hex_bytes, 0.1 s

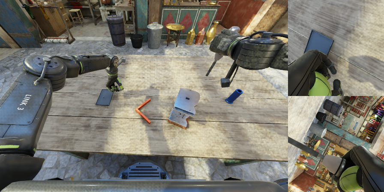R 347 201 439, 72 28 63, -67 5 74, 0, tips 15 42 123, 21 48 125, 4 43 122, -12 47 121, -27 46 108. L -163 520 473, 44 81 -38, 75 -57 -34, 5, tips 17 -33 106, 18 -61 108, 6 -43 74, -10 -40 66, -21 -39 59. Base. Head 0 50. Camera 583, 0 77 64, 100 0 0

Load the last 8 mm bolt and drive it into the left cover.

800800800800800800FFF8008008008008008008008008008008008008008008007CC79A7F987A848730F49800800800800800800800800800800800800800800800800800800800800
